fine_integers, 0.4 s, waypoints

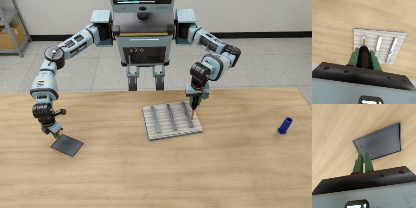R 614 -478 814, 0 2 -100, 56 83 2, 7. L 546 255 974, -1 1 -100, 0 -100 -1, 29. Base. Camera 1385 19 1871, -68 3 -73, 4 100 0
61385,-47770,81383,-9202,-29930,-305,715,54579,25470,97444,-31363,-70,164,2936,0,0,0

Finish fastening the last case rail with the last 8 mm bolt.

61642,-48757,80584,-8828,-30159,-24,857,54582,25473,97466,-31324,-44,173,23,24,93,-3
